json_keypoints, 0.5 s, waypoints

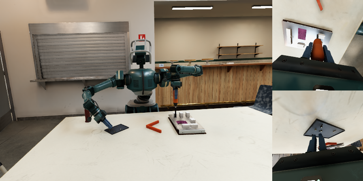R 527 -277 36, 6 64 -77, -100 10 0, 9. L 429 209 200, -1 1 -100, -100 6 1, 34. Base. Camera 1565 -148 467, -98 6 -18, 6 100 -4
{"right": {"points": [520.0, -353.8, 128.0, 542.0, -278.4, 36.1, 513.0, -275.6, 36.1]}, "left": {"points": [430.0, 208.3, 320.4, 401.6, 210.5, 200.8, 455.8, 207.4, 200.1]}, "base": [0.0, 0.0, 0.000]}

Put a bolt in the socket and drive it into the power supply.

{"right": {"points": [519.9, -353.8, 128.1, 542.1, -278.4, 36.2, 512.7, -275.6, 36.2]}, "left": {"points": [425.9, 209.1, 319.0, 415.2, 210.1, 199.1, 435.5, 208.9, 199.0]}, "base": [0.0, -0.2, 0.000]}
